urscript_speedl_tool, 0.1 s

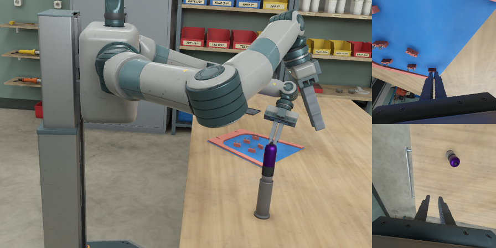R 357 320 990, 42 90 -8, 6 6 100, 27. L 368 591 1478, -31 76 -57, 93 13 -33, 6. Base. Camera 632, 2 33 94, 100 -6 0

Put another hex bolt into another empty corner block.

speedl(in_tool([0.000, 0.000, 0.000, 0.00, 0.00, 0.00]), a=5) # right
rq_move(201) # right
speedl(in_tool([0.009, 0.004, 0.012, 0.00, 0.00, 0.00]), a=5) # left
rq_move(255) # left
set_base([0.000, 0.000, 0.00])
